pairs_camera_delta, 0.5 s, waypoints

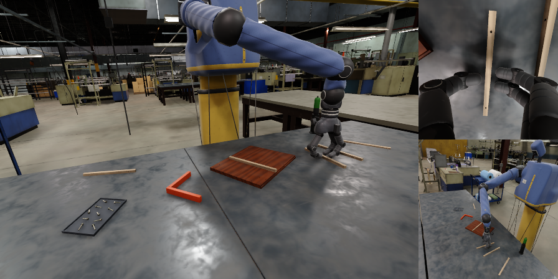R 494 74 856, 5 95 32, 96 -14 24, 24, tips 0 -24 158, 15 23 160, -15 22 160. Base. Camera 374, -6 -95 -31

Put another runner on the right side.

position x=+1 y=+4 z=+2 thumb thumb_x=+0 thumb_y=+0 thumb_z=+0 index index_x=+0 index_y=+0 index_z=+0 middle middle_x=+0 middle_y=+0 middle_z=+0 | base forward=+0 left=+0 turn_left=+0.0
